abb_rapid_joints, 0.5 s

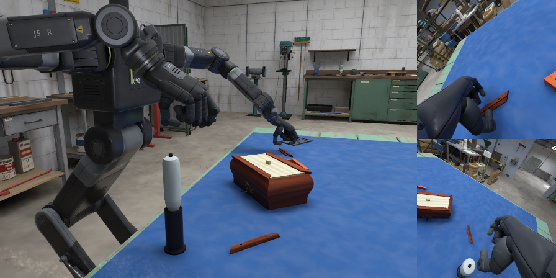R joints 98 92 -91 122 92 -56 25, 388 -336 275, -5 26 -97, 99 17 0, 20, tips 17 22 107, 17 71 108, 6 43 74, -10 40 66, -21 39 60. L joints 88 71 -123 90 41 -38 84, 472 500 36, -1 0 -100, -87 -49 1, 20, tips 17 -23 106, 17 -71 107, 6 -44 74, -10 -40 66, -22 -39 60. Torso joints 311. Base. Camera 639 -885 401, -35 91 -24, 93 36 -1
T_ROB_R: MoveAbsJ [98.5,92.0,-90.8,121.8,92.4,-55.8,25.2], vmax, fine, tool0;
T_ROB_R: g_MoveTo 20.3;
T_ROB_R: Set_thumb [17.0,22.0,106.8];
T_ROB_R: Set_index [16.8,71.2,107.6];
T_ROB_R: Set_middle [6.3,43.5,73.8];
T_ROB_R: Set_ring [-9.8,40.1,65.8];
T_ROB_R: Set_little [-21.2,38.7,59.5];
T_ROB_L: MoveAbsJ [88.4,71.0,-123.4,90.2,41.3,-37.7,83.7], vmax, fine, tool0;
T_ROB_L: g_MoveTo 19.6;
T_ROB_L: Set_thumb [17.0,-22.7,106.3];
T_ROB_L: Set_index [16.8,-71.0,107.4];
T_ROB_L: Set_middle [6.4,-43.6,74.2];
T_ROB_L: Set_ring [-10.0,-40.0,65.9];
T_ROB_L: Set_little [-21.6,-39.1,59.5];
Set_torso [310.6];
Set_base [0.0,0.0,0.0];

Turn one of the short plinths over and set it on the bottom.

T_ROB_R: MoveAbsJ [98.5,92.0,-90.8,121.8,92.4,-55.9,25.2], vmax, fine, tool0;
T_ROB_R: g_MoveTo 20.7;
T_ROB_R: Set_thumb [17.0,21.8,106.8];
T_ROB_R: Set_middle [6.3,43.4,73.5];
T_ROB_R: Set_ring [-9.8,40.2,65.6];
T_ROB_R: Set_little [-21.0,38.8,59.1];
T_ROB_L: MoveAbsJ [83.8,67.6,-122.4,87.1,37.8,-36.4,89.1], vmax, fine, tool0;
T_ROB_L: Set_thumb [16.3,-23.1,106.3];
T_ROB_L: Set_index [16.6,-71.0,107.4];
T_ROB_L: Set_middle [6.4,-43.6,74.3];
T_ROB_L: Set_ring [-10.0,-40.2,65.5];
T_ROB_L: Set_little [-21.4,-39.0,59.5];
Set_base [0.0,-0.2,0.0];
